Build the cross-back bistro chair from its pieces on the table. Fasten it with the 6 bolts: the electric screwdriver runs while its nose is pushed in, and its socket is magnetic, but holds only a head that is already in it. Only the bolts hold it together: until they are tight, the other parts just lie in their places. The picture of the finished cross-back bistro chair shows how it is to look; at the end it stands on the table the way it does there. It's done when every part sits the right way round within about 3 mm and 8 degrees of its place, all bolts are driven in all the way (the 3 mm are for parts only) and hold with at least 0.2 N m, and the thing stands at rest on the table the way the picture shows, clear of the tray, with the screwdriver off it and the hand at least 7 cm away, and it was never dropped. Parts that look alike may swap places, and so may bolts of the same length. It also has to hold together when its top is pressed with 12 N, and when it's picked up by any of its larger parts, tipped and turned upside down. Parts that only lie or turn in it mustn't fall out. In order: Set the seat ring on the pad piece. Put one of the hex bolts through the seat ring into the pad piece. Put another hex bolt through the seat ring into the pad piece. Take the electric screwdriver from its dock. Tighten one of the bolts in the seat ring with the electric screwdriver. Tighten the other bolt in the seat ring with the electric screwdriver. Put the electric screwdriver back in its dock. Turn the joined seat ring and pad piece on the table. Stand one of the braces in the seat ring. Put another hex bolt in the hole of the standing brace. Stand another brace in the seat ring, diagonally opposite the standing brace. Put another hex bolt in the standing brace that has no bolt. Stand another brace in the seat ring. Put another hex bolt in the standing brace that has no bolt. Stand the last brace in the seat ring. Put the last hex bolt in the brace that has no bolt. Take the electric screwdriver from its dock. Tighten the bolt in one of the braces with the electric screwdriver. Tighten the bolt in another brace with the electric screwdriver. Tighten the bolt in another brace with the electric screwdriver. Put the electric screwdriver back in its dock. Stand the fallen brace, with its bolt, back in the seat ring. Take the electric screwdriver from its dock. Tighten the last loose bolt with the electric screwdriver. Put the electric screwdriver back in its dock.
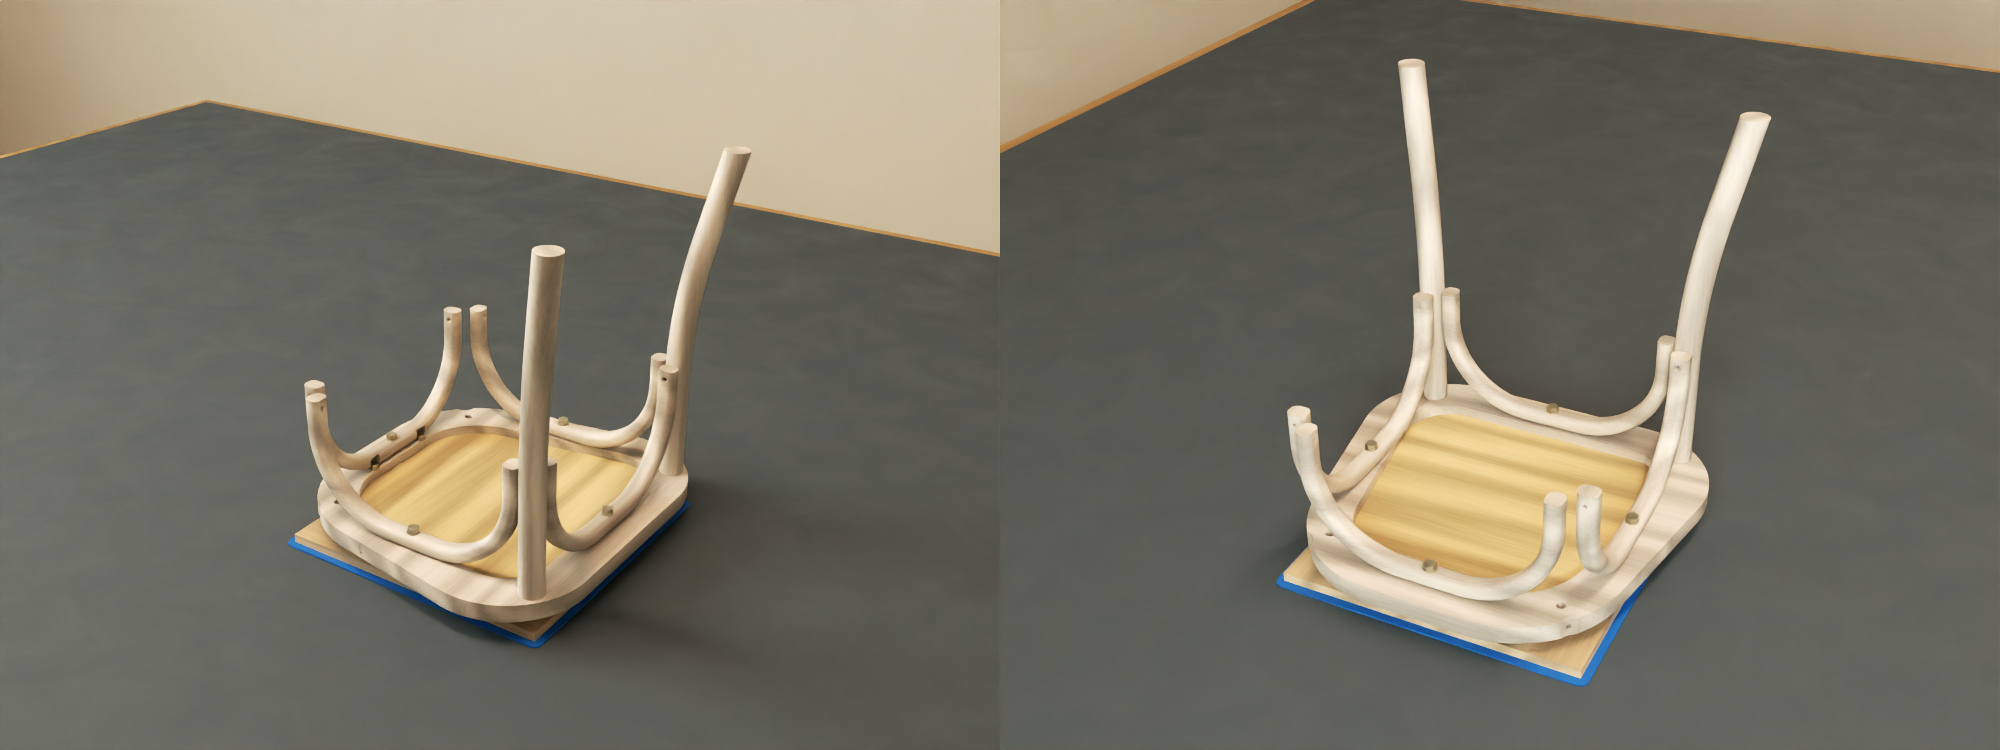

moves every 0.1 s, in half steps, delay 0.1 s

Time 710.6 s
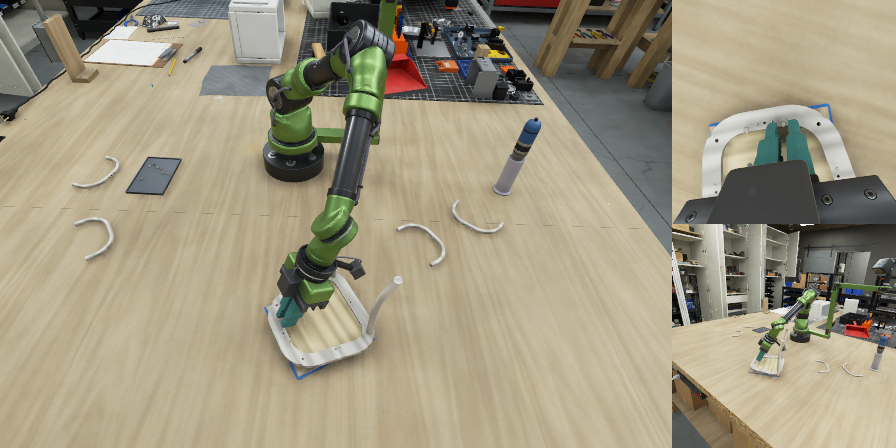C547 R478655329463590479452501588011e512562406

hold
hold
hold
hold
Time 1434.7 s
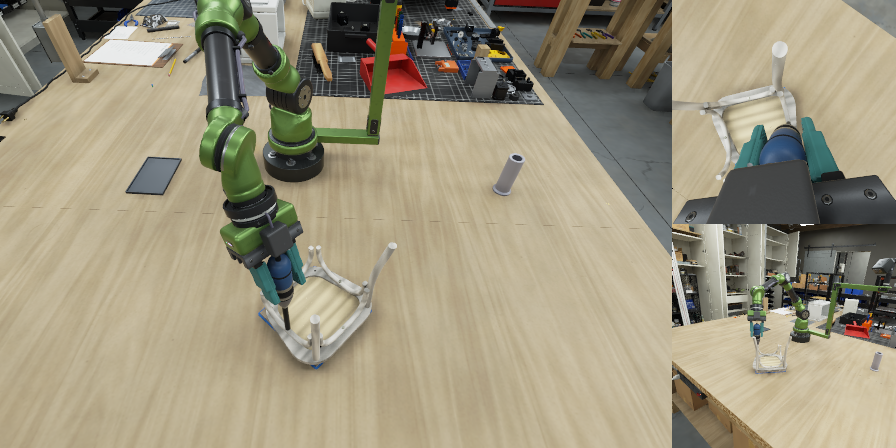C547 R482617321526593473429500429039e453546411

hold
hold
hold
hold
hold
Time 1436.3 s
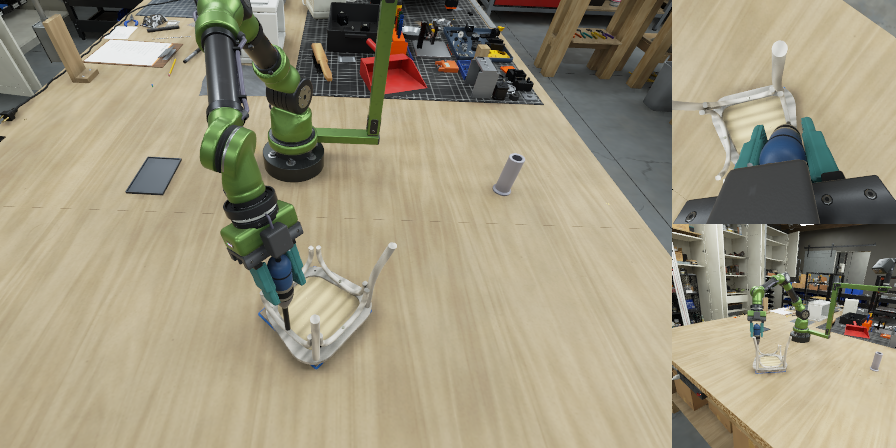C547 R482618321526593473429500429039e453546411

hold
hold
hold
hold
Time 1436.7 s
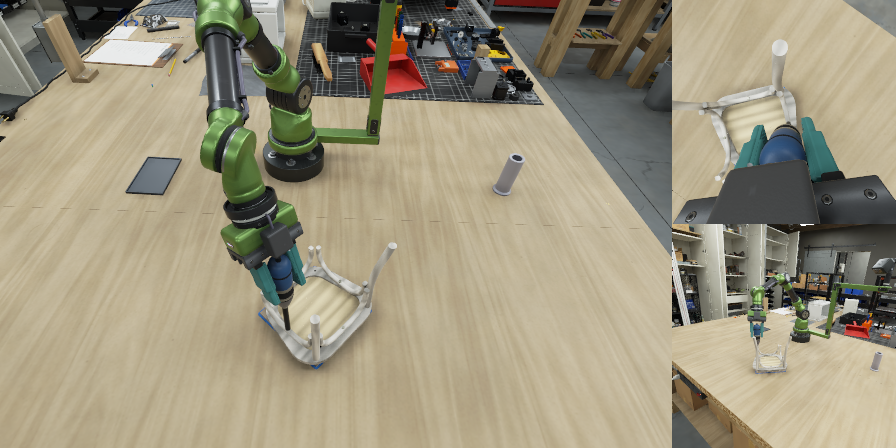C547 R482618321526593473429500429039e453546411

R497510499
hold
hold
hold
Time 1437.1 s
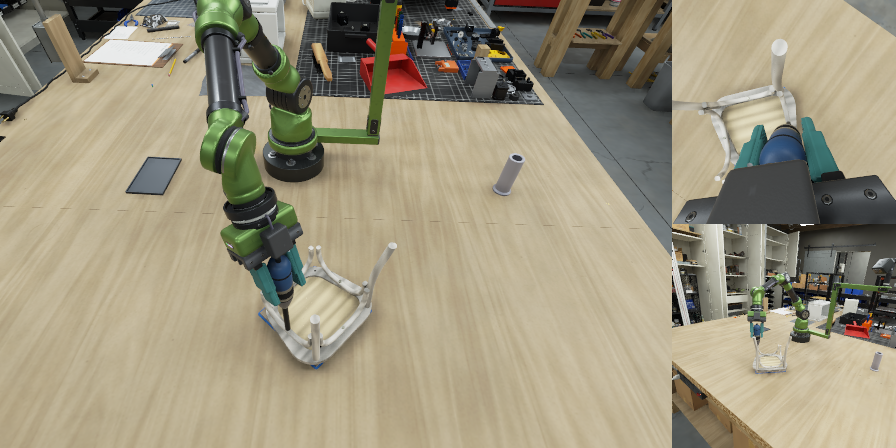C547 R482618321526593473429500429039e453546411

hold
hold
hold
R500510500
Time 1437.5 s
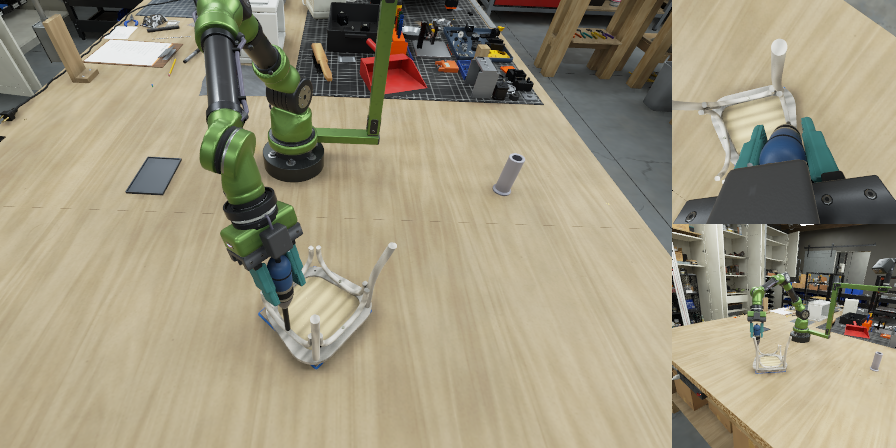C547 R482618321527593473429500429039e453546411

hold
hold
R497508499
hold
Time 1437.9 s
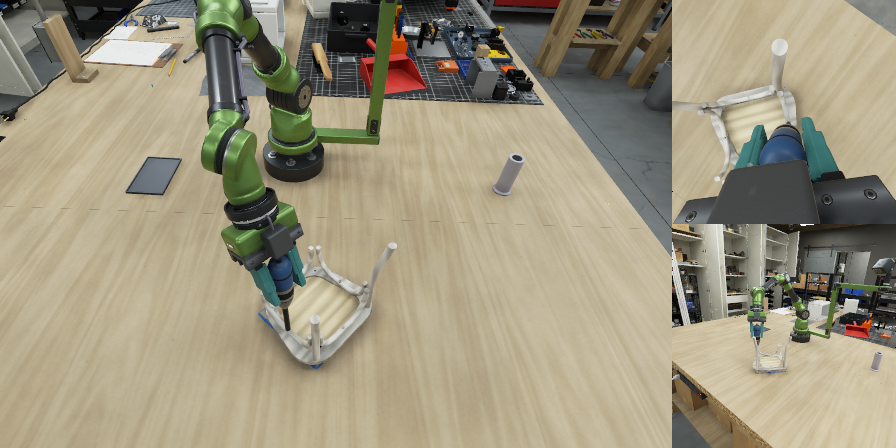C547 R482619321526593473429500429039e453546411

hold
hold
hold
hold
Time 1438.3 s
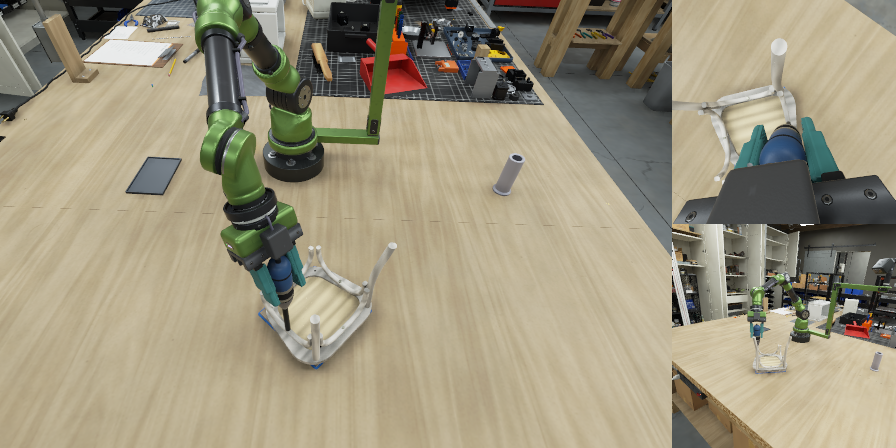C547 R482619321526593473429500429039e453546411

hold
R498510501
hold
hold
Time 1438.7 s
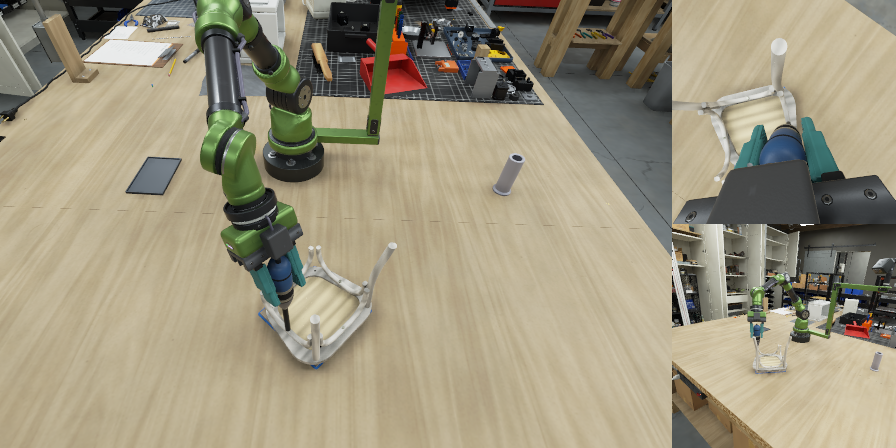C547 R482619321526593473429500429039e453546411

hold
R499508498
hold
R498508501500502500500
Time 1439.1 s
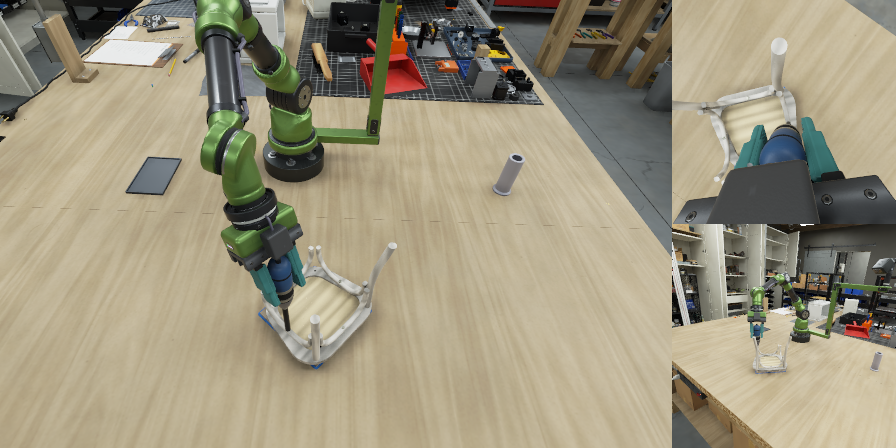C547 R482619321526593473429500429039e453547411

hold
hold
R500508500e539490499
R500494500
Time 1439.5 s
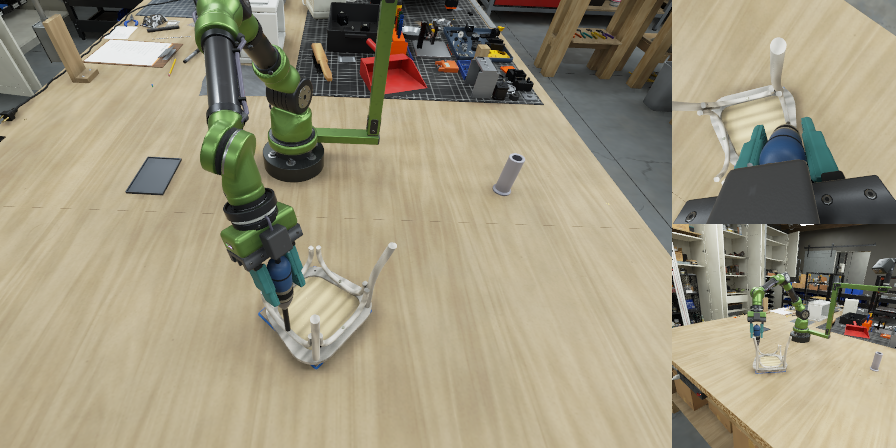C547 R482619321526593473429500430039e453546411

R500460500
R500446500
R500454500
R500480500
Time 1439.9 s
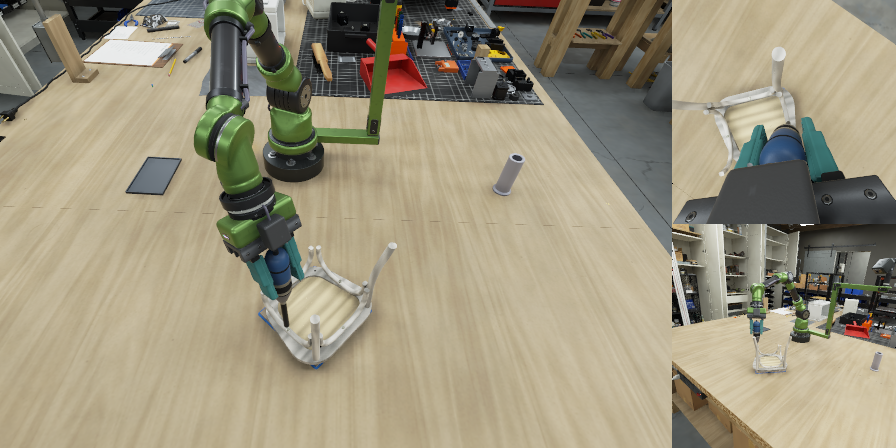C547 R482612321526593473429500430039e458544413

hold
hold
hold
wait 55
R508494505500498500500
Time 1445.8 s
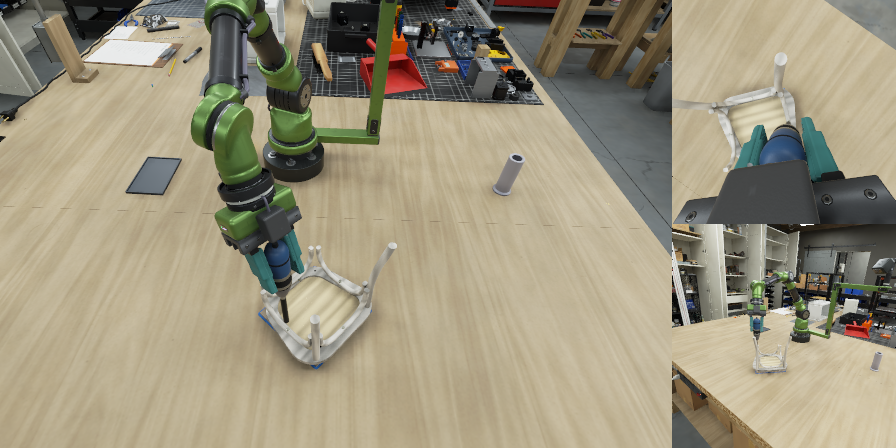C547 R482610321526593473429500430039e459543413

R517488513500496500500
R538484531500492500500
R558484549500488500500
R574486558500482500500
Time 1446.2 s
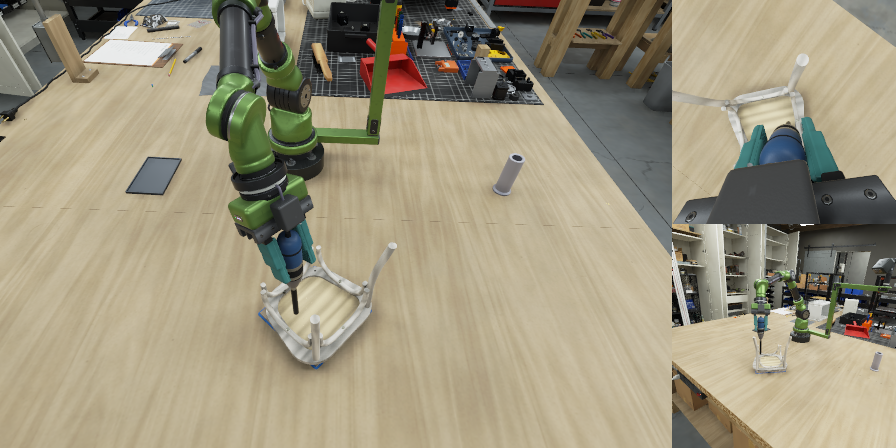C547 R488608326527593474432500427039e460542416

R578486562500480500500
R582486564500478500500
R582488564500476500500
R581490565500476500500
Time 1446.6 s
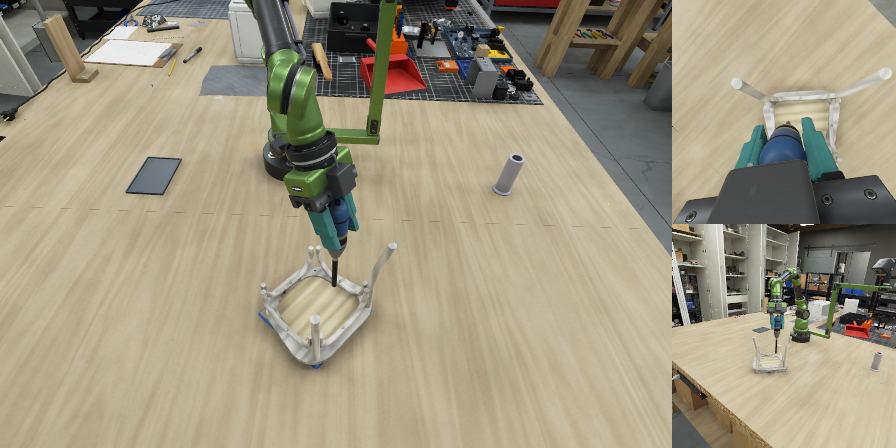C547 R505605340531593478444499417039e465536424

R582492567502476499500
R582492567503476501500
R582488567500476500500
R582484567500476500500
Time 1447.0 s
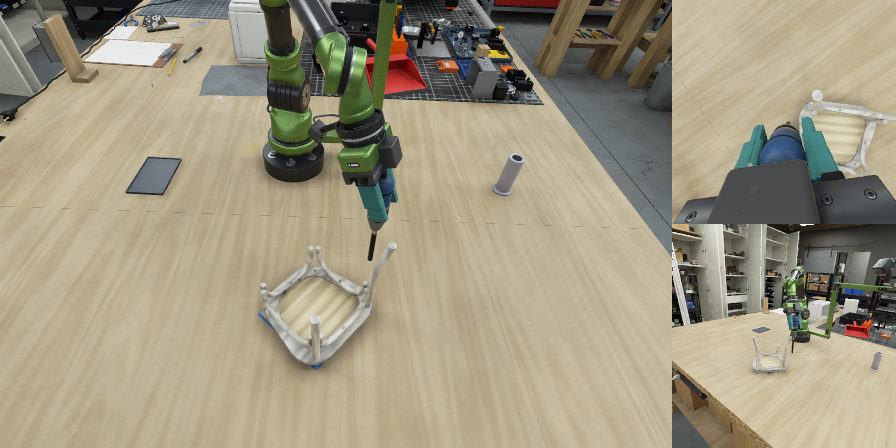C547 R523604354534593485460500408039e470534431

R580482568500476500500
R579482566500478500500
R577484567500478500500
R577486567500476500500
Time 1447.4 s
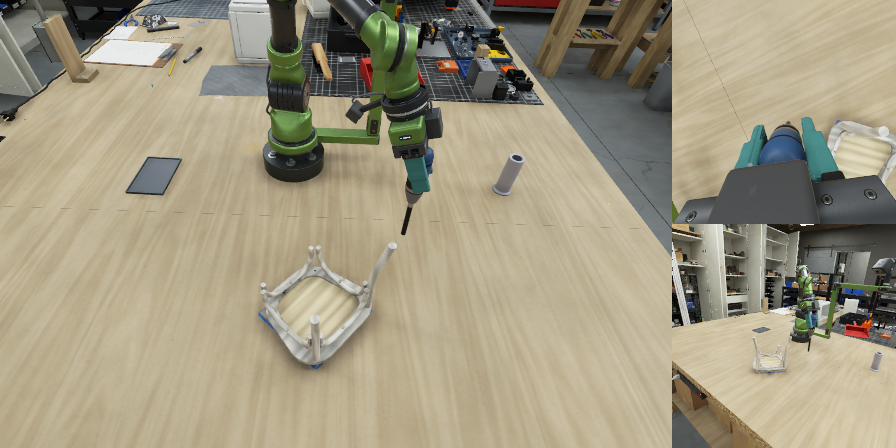C547 R540601369536593491477499403039e474532435

R579488566502476499500
R583488569502478499500
R584488570500478500500
R583488569500478500500
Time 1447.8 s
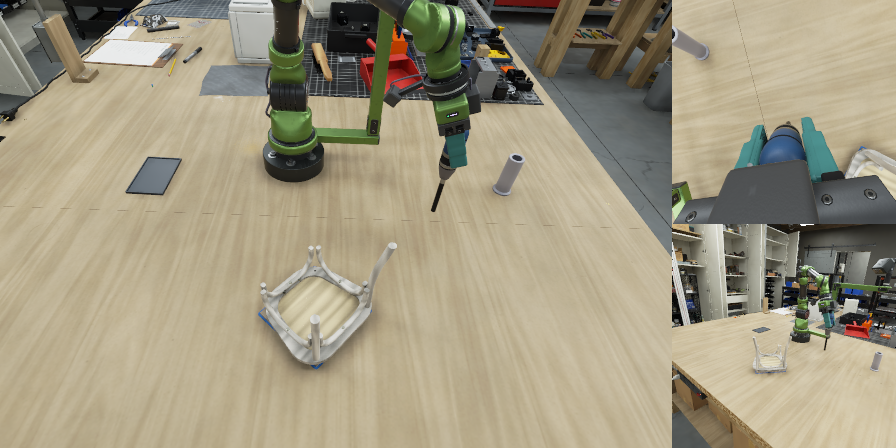C547 R558598384537593497494500400039e477533435

R582488567499476498500
R581488565499476498500
R582486564502476499500
R583486566502476499500
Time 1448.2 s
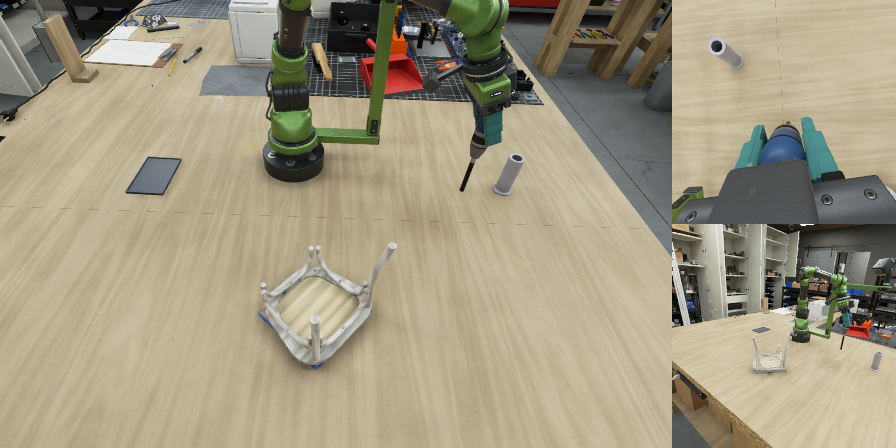C547 R576596399537593503512499401039e483535430

R583486569500476500500
R583486569499476498500
R582486567501478497500
R581486565502478499500
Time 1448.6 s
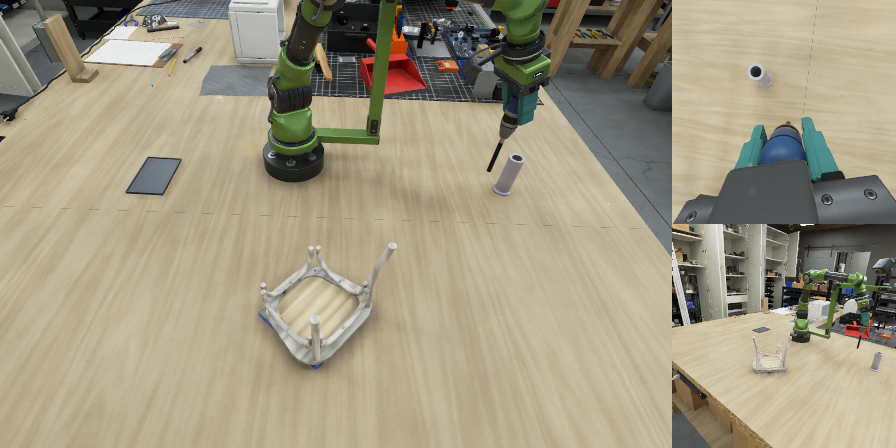C547 R594593414536593510529499404039e495540424

R580488568500478500500
R579490566499478498500
R578494565501480497500
R557524547502486499500
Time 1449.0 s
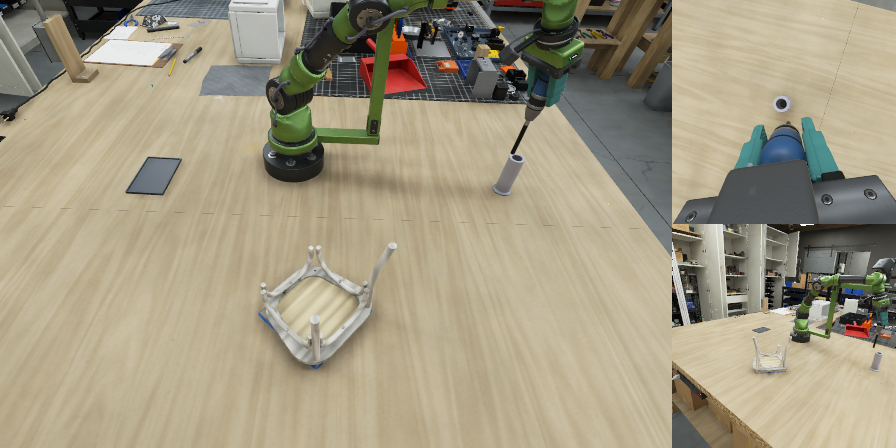C547 R611591428533593516545500411039e513549424

R531564528
R513590506499498498500
R504596500
R498588497e496516472
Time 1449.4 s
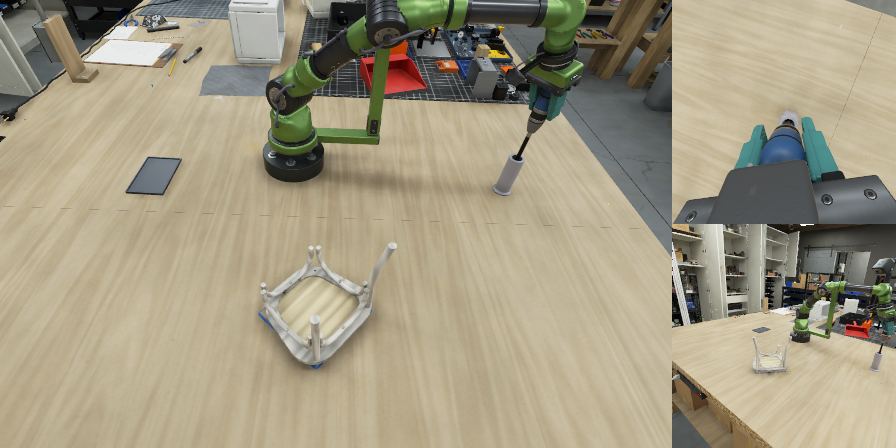C547 R618606434533593518549499413039e522556425

R497574499
R497554499
R497538499
R499524498
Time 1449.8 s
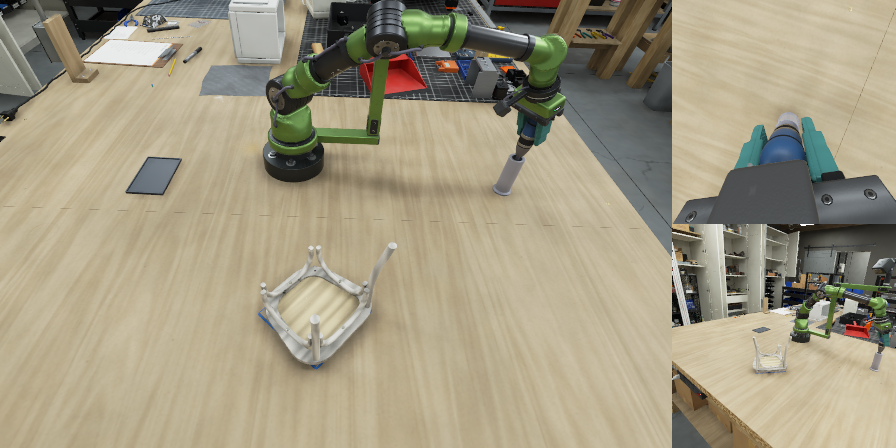C547 R618621434533593518549499413039e522559420

R500516500
R498510501
R498506501
hold
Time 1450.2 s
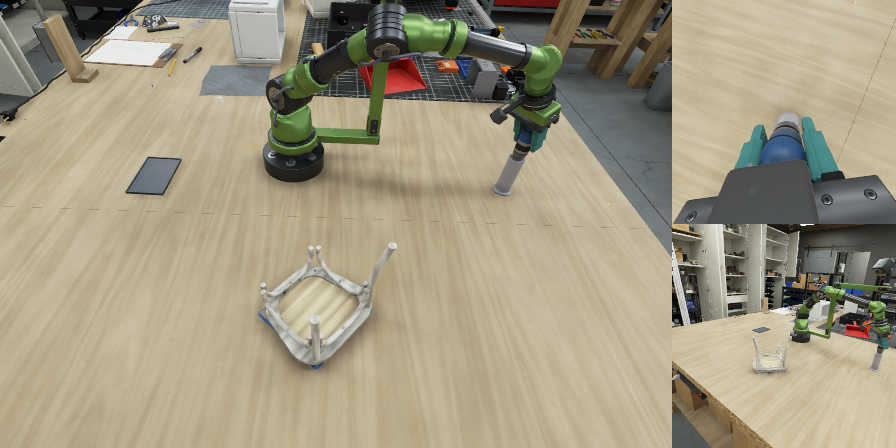C547 R617625434533593518549499413039e522560419

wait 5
R500502500500500500514
R500502500500500500513
hold
hold
R500500500
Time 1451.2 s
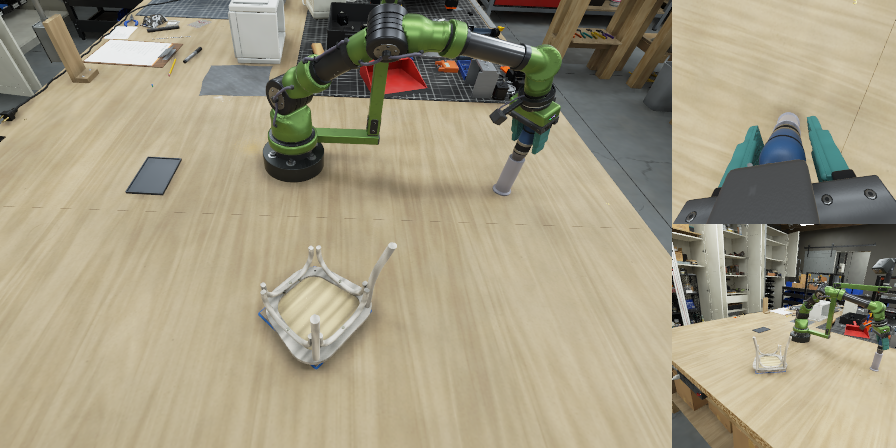C547 R617625434533593518549500413052e522560419

hold
hold
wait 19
R500494500
R500480500
